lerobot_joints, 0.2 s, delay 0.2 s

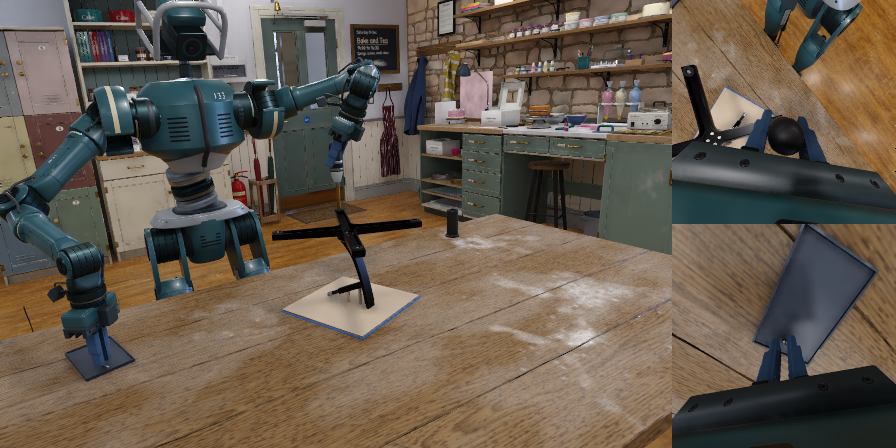R joints 36 48 -51 78 -122 78 149, 467 -355 27, 0 0 -100, -80 60 0, 10. L joints 123 61 -123 104 -51 90 75, 369 270 338, -34 -28 -90, -63 78 0, 34. Torso joints 461. Base. Camera 1445 -339 515, -84 47 -27, 50 86 -6
{"right_j1.pos": 36.1, "right_j2.pos": 47.6, "right_j3.pos": -51.0, "right_j4.pos": 78.4, "right_j5.pos": -121.7, "right_j6.pos": 78.5, "right_j7.pos": 148.6, "right_grip.pos": 10, "left_j1.pos": 123.1, "left_j2.pos": 61.5, "left_j3.pos": -123.1, "left_j4.pos": 104.4, "left_j5.pos": -51.1, "left_j6.pos": 89.8, "left_j7.pos": 74.8, "left_grip.pos": 31, "t1.pos": 460.6, "forward.pos": 0.0, "left.pos": 0.0, "turn_left.pos": 0.0}

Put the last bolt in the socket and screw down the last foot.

{"right_j1.pos": 35.7, "right_j2.pos": 47.1, "right_j3.pos": -51.1, "right_j4.pos": 77.1, "right_j5.pos": -122.0, "right_j6.pos": 77.4, "right_j7.pos": 148.5, "right_grip.pos": 10, "left_j1.pos": 121.3, "left_j2.pos": 61.7, "left_j3.pos": -122.1, "left_j4.pos": 104.4, "left_j5.pos": -52.1, "left_j6.pos": 89.4, "left_j7.pos": 74.8, "left_grip.pos": 0, "t1.pos": 460.8, "forward.pos": 0.0, "left.pos": 0.2, "turn_left.pos": 0.0}
